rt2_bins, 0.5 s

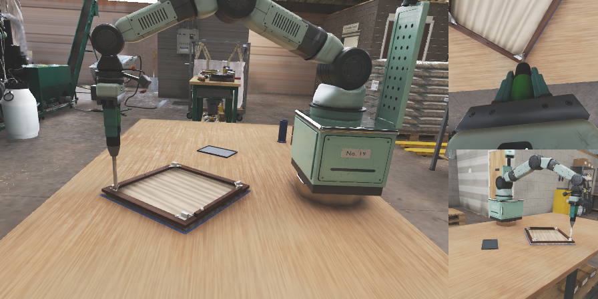R 631 83 194, 0 0 -100, -9 100 0, 35. Camera 373 879 396, -4 -96 -29, -100 3 5

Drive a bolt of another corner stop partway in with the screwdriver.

0 128 129 125 128 128 128 187
